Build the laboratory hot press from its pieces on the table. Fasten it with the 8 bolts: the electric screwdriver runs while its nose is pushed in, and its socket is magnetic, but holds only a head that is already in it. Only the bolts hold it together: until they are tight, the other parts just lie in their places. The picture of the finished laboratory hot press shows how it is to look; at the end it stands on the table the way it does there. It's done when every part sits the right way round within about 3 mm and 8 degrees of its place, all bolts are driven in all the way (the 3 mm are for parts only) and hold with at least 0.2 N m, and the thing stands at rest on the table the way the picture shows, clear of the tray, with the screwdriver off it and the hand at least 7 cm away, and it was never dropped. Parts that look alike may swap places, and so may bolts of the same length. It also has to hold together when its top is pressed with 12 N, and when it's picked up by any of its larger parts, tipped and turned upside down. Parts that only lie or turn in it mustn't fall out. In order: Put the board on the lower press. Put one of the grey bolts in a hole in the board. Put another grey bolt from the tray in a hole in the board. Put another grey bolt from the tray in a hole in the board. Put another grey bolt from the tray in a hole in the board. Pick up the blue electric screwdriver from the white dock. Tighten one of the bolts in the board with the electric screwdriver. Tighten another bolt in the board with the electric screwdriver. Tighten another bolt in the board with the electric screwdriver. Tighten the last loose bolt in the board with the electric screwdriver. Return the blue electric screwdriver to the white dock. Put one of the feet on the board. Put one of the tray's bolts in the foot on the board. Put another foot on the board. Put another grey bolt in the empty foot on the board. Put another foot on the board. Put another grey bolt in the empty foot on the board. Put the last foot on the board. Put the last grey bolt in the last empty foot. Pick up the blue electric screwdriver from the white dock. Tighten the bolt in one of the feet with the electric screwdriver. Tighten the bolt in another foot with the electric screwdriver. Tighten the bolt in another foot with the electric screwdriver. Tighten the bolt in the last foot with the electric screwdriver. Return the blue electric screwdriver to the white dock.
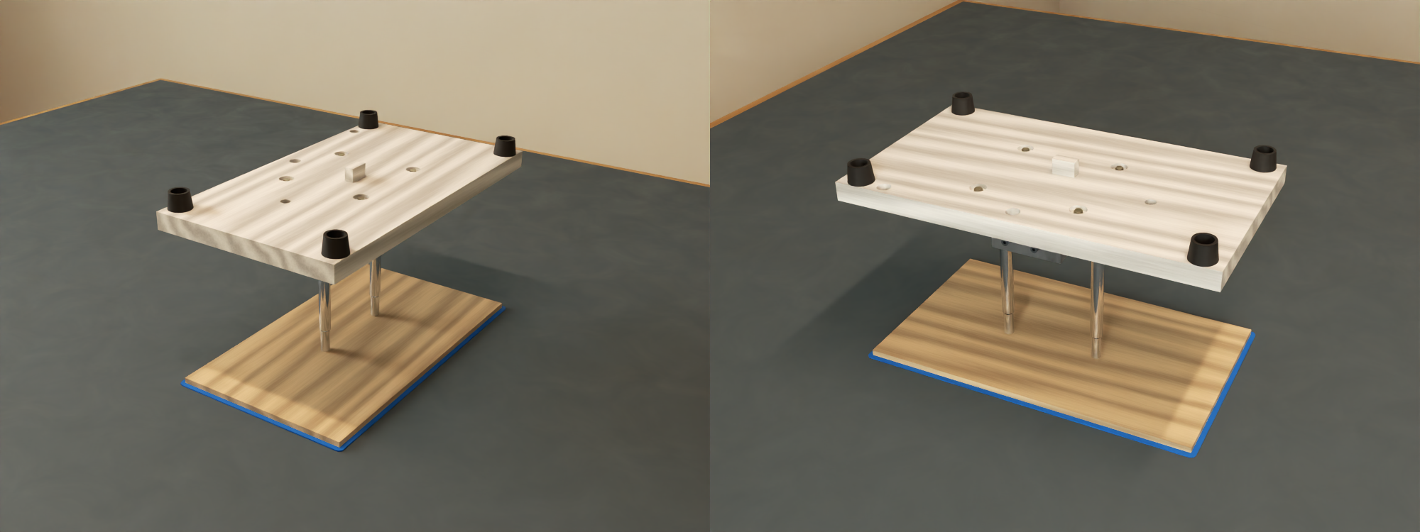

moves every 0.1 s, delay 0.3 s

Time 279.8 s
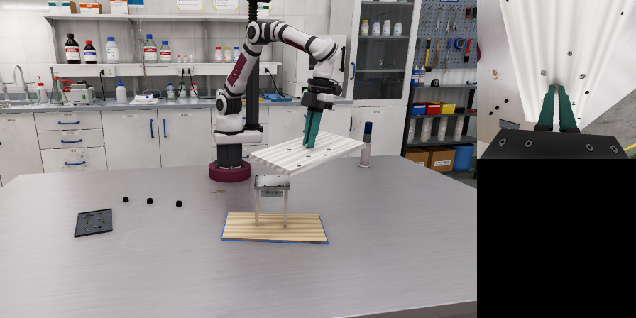C516 R544557475483599496548505412008

R470499481497522503500
R473501483498521503500
R477505485498519503500
R483515490498513502500
R490525494498507501500
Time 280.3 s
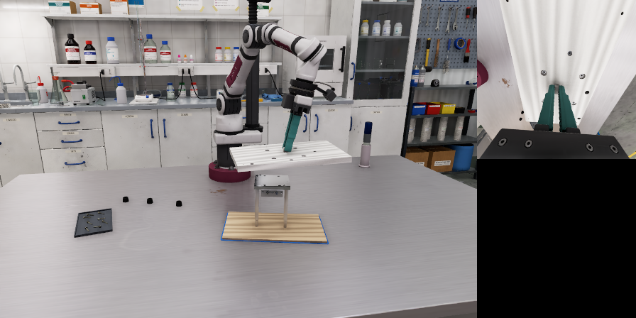C516 R529557466478598501509503400008

R496524497499503501500
R500517500
R501508501
hold
R500499500
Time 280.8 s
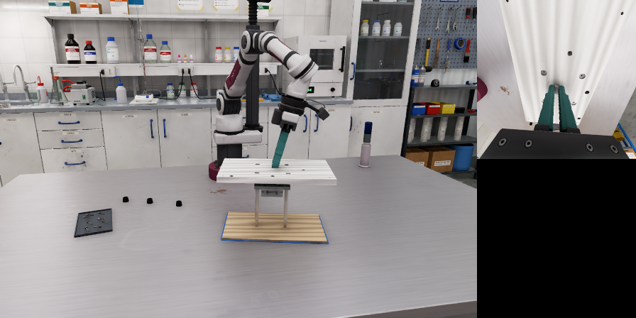C516 R523568462475597503491500400008

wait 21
R500500500
R500501500
R500501500
R499502500
hold
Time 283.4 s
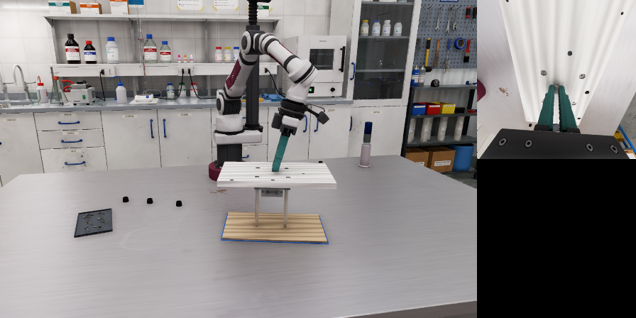C516 R523569462475597503491500400008

R500501500
hold
R500500500
R500501500
hold
